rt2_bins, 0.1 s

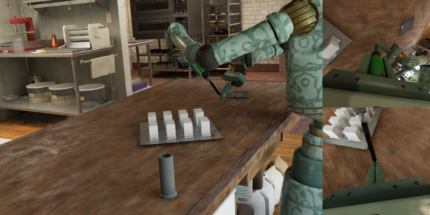R 454 -30 83, 36 61 -71, 87 -50 0, 2. L 512 66 216, -29 -51 -81, -17 -81 57, 34. Base. Camera -202 1546 476, 52 -82 -25, -85 -52 -7

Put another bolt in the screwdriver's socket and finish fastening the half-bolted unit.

0 128 128 128 128 128 128 255 127 128 127 128 128 128 253 128 128 128
